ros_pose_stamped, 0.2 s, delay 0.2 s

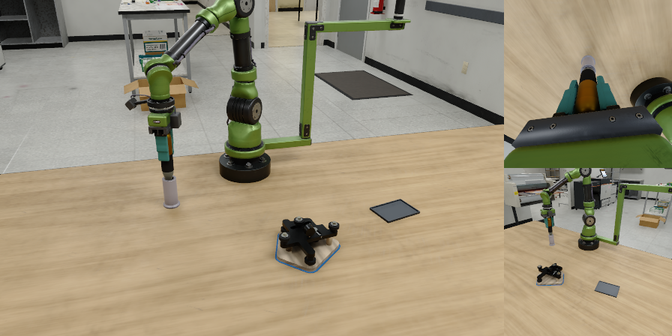R 156 -254 923, 0 0 -100, -94 34 0, 34. Camera 1237 -277 1404, -87 21 -45, 24 97 0
pose: {position: {x: 0.1556, y: -0.2544, z: 0.9228}, orientation: {x: -0.575, y: 0.818, z: -0.001, w: 0.002}}
gripper: {position: 0.0337}

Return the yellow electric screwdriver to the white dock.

pose: {position: {x: 0.1559, y: -0.2537, z: 0.9157}, orientation: {x: -0.574, y: 0.819, z: -0.001, w: 0.002}}
gripper: {position: 0.0003}
